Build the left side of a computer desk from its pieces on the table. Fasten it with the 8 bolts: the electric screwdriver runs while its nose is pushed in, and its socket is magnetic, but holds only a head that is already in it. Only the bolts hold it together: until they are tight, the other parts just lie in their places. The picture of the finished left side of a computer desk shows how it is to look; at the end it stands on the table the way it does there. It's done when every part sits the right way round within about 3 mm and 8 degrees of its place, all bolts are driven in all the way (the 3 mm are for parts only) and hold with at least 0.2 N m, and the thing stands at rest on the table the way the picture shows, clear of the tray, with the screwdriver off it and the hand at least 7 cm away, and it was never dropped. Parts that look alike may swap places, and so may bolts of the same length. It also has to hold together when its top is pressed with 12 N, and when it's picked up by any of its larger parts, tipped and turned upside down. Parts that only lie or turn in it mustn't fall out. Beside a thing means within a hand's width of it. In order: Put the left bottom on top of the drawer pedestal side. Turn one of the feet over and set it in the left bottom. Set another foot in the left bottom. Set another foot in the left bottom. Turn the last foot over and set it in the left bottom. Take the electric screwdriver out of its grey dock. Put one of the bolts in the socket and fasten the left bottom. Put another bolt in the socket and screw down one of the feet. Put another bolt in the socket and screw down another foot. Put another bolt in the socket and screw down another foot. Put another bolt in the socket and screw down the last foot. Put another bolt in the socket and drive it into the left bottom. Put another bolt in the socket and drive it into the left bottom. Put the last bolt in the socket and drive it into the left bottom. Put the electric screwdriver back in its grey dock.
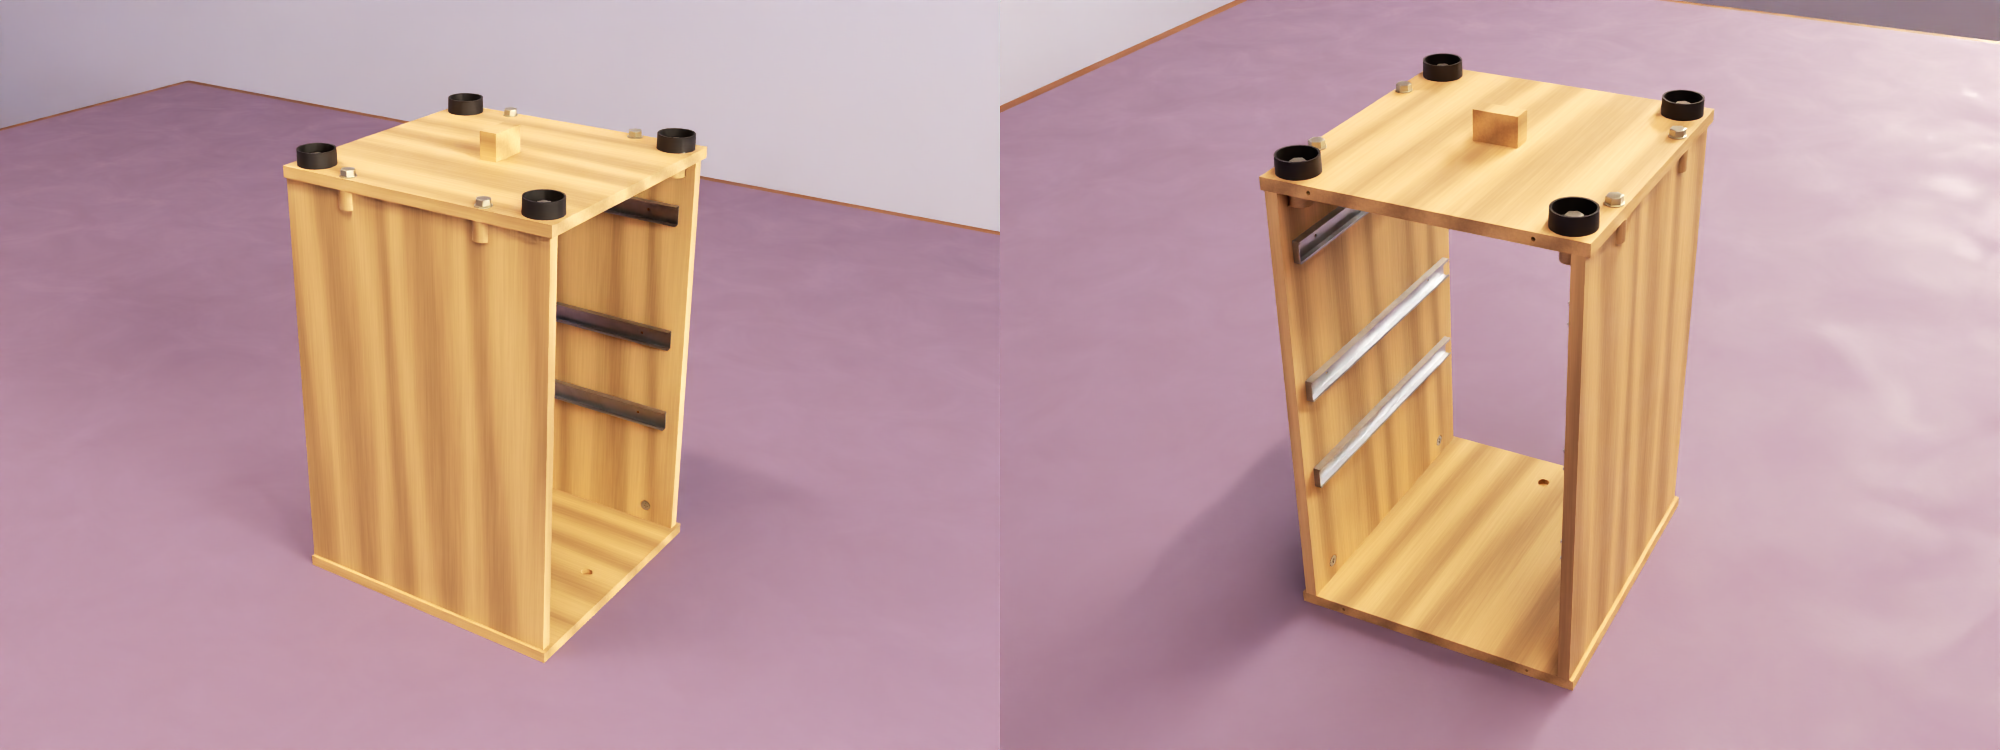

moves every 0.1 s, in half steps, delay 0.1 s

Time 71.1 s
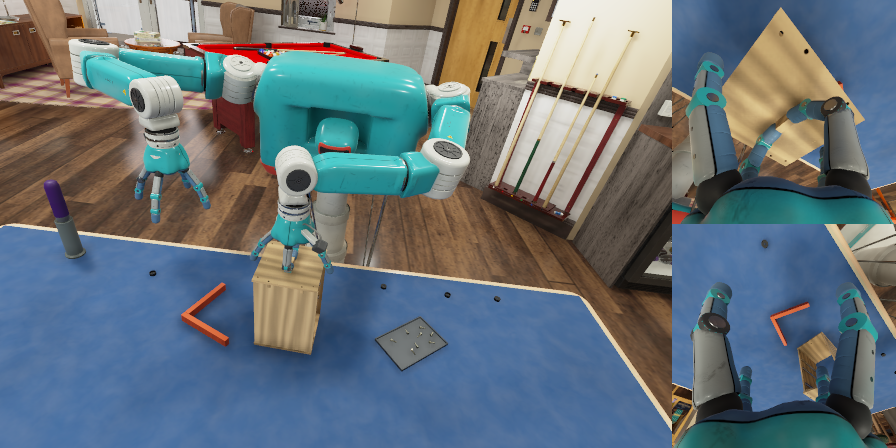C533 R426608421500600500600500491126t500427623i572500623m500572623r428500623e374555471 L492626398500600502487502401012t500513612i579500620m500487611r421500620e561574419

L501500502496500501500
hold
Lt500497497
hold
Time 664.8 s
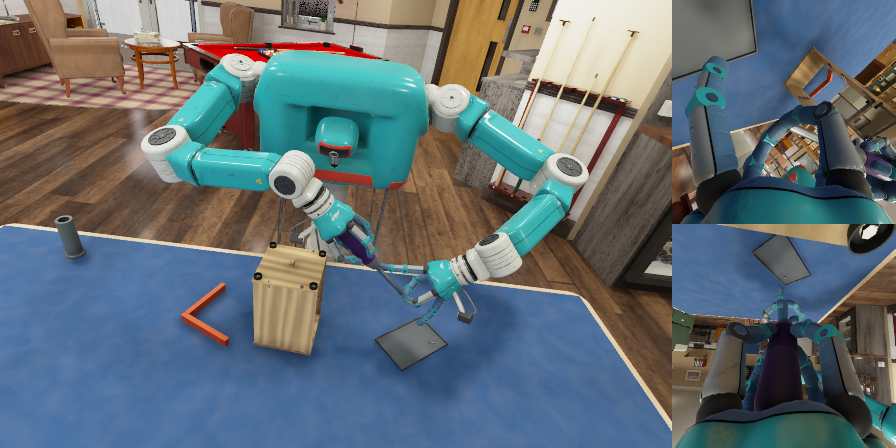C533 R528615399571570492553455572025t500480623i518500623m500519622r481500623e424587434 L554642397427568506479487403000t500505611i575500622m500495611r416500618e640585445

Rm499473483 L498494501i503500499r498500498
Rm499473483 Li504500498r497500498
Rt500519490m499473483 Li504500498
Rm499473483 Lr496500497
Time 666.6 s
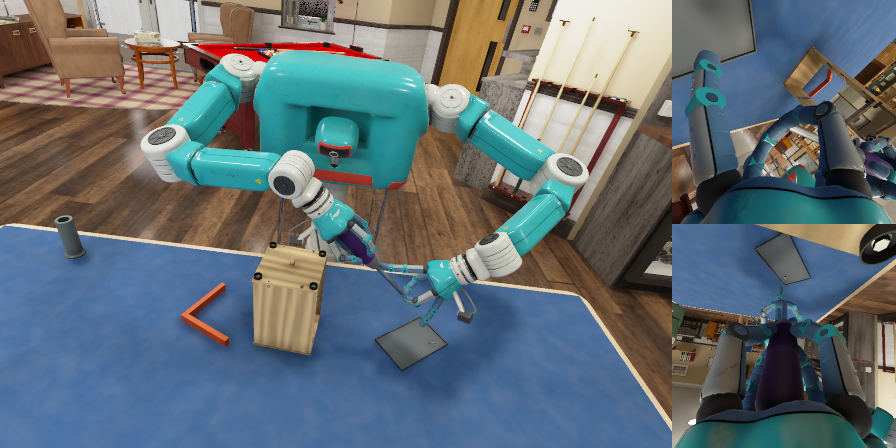C533 R527615400571570492542467585025t500480623i518500623m500519622r481500623e424587434 L553642397427568506479487403000t500505611i582500619m500495611r416500618e640585445

R502494503462464502500m499473483
R501494502478480501500m499473483
R501494502500500500500m499473483 L500496503
R501494502528526498500m499473483
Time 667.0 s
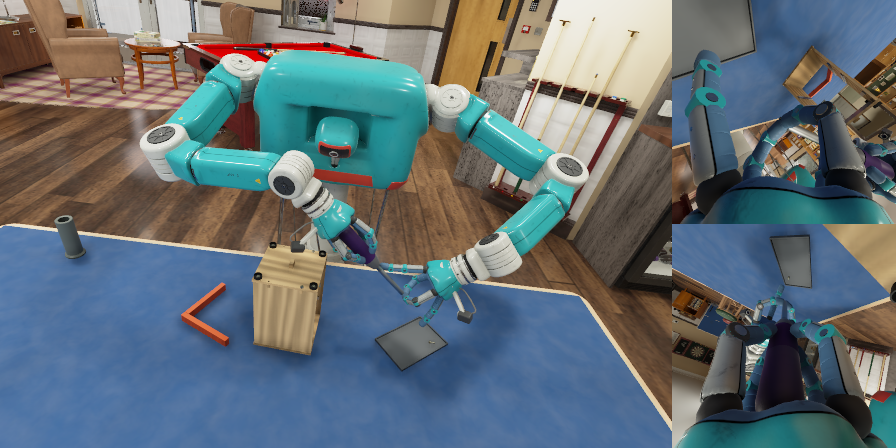C533 R528615400571570492528482594025t500480623i518500623m500519622r481500623e424586434 L553641397427568506479487403000t500505611i582500619m500495611r416500618e640585445

R503494500548548495500m499473483
R500496500555556495500m499473483 Lt500496497m500506495r497500498
R500496500558558496500m499473483 Li498500501m500507495r498500499
R500496500558558496500m499473483 Lr499500499
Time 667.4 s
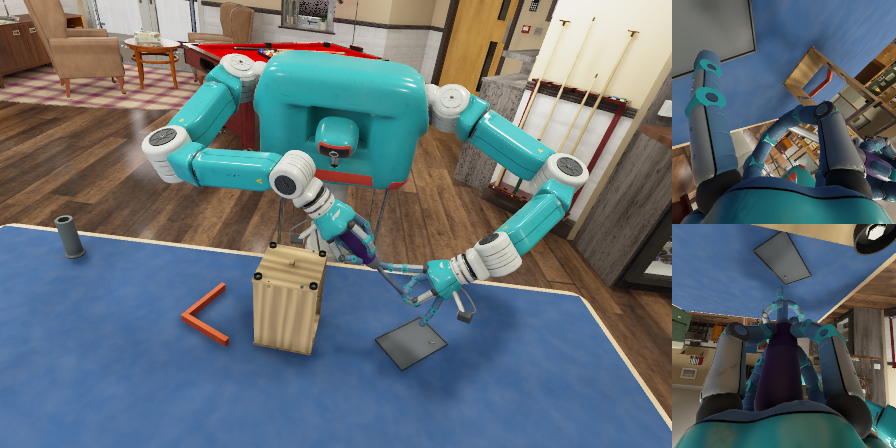C533 R528615399571570492555453569025t500480623i518500623m500519622r481500623e425587434 L553641397427568506479487403000t500505611i582500619m500495611r415500618e640585445

R498496501550550494500m499473483 Li497500501
R500496503529528496500m499473483 Li497500501r501500500
R500496503500500500500m499473483 Li497500501r503500502
R500496503468470503500m499473483r531499481 Li497500501r505500503
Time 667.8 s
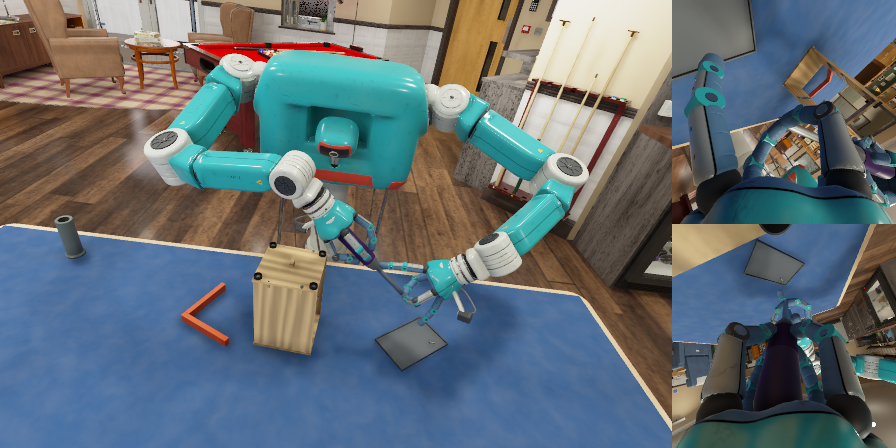C533 R528615399570571492568436535025t500480623i518500623m500519622r481500623e426589434 L553641397427568506479487403000t500505611i578500621m500495611r415500617e640585445

R501498504446448504500i471499482m499473483r531499481 Lr505500503
R501496504437440505500i471499482m499473483r530499481 Lr503500501
R502494503437438505500i471499482m499473483r530499481 Lr502500501
R501494502439440507500i471499481m499473483r530499481 Lr502500501
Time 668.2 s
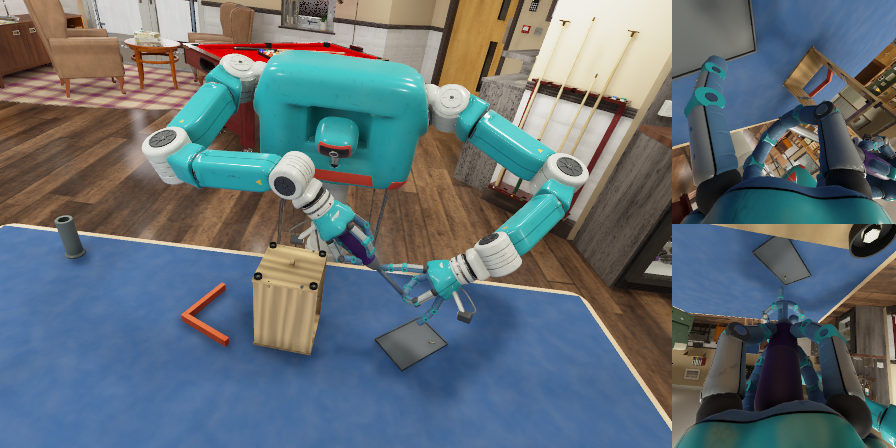C533 R528615400571570492543465583025t500480623i518500623m500519622r481500623e425588434 L553642397427568506479487403000t500505611i576500621m500495611r420500620e640585445

R500496500447448505500i471499481m499473483r530499481 Lr503500501
R501496502470470502500i471499481m499473483r530499481 Lr502500501
R501496502498498501500i471499481m499473483r530499481 Lr502500501
R500496503532532497500i471499482m499473483r530499481 Lr502500501
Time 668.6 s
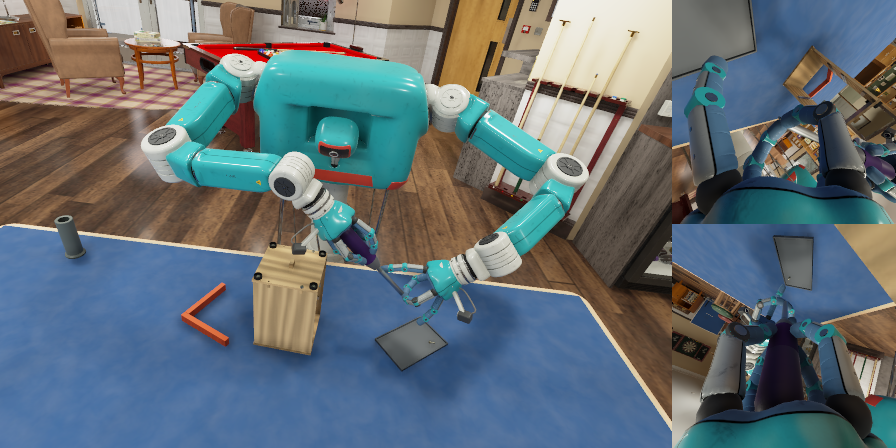C533 R528616399571570492524486596025t500480623i518500623m500519622r481500623e425587434 L553642397427568506479487403000t500505611i576500621m500495611r423500621e640585445

R500494503555556495500i471499481m499473483r530499481
R500496503564564494500i471499481m499473483r530499481
R501494502566564493500i471499481m499473483r530499481
R501496502567566494500i471499482m499473483r530499481
